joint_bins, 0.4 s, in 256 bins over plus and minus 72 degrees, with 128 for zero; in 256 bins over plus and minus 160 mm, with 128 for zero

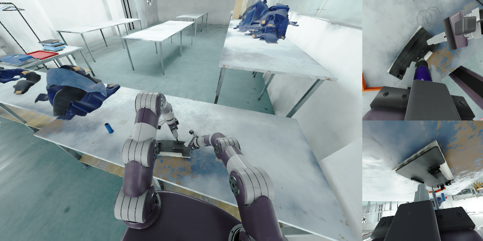R joints -23 64 33 48 79 34 57, 537 149 82, 15 66 -74, -98 22 0, 0. L joints 11 47 2 91 18 42 -73, 519 233 213, 2 -20 -98, -75 -65 12, 37. Torso joints 771. Base. Camera 21 26 889, 67 21 -71, 31 -95 0

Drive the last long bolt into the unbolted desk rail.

123 158 101 111 118 121 156 0 124 144 122 105 103 139 123 0 128 128 128 128
